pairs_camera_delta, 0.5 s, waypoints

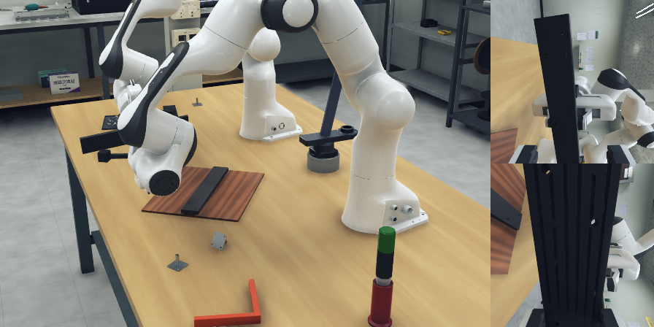R -282 -93 1776, 33 53 -78, -1 -82 -57, 47. L -285 -57 1665, -38 -36 85, -1 -92 -40, 62. Camera 789, -1 -92 -39

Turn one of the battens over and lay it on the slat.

R: position x=+14 y=+6 z=-41 rotation rx=-11.4 ry=-2.8 rz=-1.2 grip=-10 | L: rotation rx=+0.0 ry=-0.1 rz=-0.1
